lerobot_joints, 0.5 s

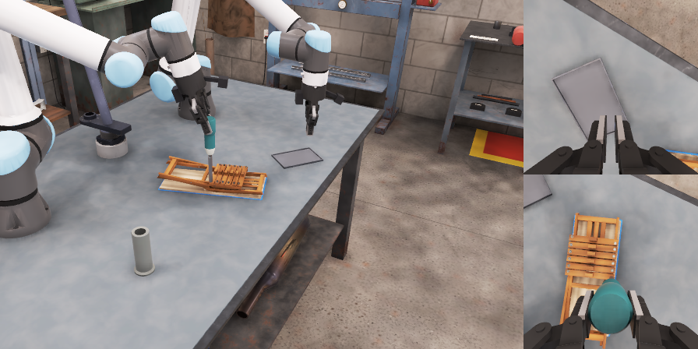R joints 30 -5 120 134 91 5, 417 -58 226, 28 15 -95, 44 -90 -1, 34. L joints 3 15 106 121 90 32, 601 256 131, 0 0 -100, 48 -88 0, 8. Camera 1077 -1069 772, -38 78 -51, 89 45 3
{"right_j1.pos": 30.4, "right_j2.pos": -5.2, "right_j3.pos": 120.2, "right_j4.pos": 134.2, "right_j5.pos": 90.5, "right_j6.pos": 4.6, "right_grip.pos": 40, "left_j1.pos": 3.0, "left_j2.pos": 15.4, "left_j3.pos": 105.5, "left_j4.pos": 120.9, "left_j5.pos": 89.8, "left_j6.pos": 31.9, "left_grip.pos": 9}

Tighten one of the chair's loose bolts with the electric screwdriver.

{"right_j1.pos": 30.3, "right_j2.pos": -4.9, "right_j3.pos": 120.6, "right_j4.pos": 134.8, "right_j5.pos": 90.3, "right_j6.pos": 4.6, "right_grip.pos": 0, "left_j1.pos": 3.0, "left_j2.pos": 15.4, "left_j3.pos": 105.5, "left_j4.pos": 120.9, "left_j5.pos": 89.8, "left_j6.pos": 31.9, "left_grip.pos": 11}
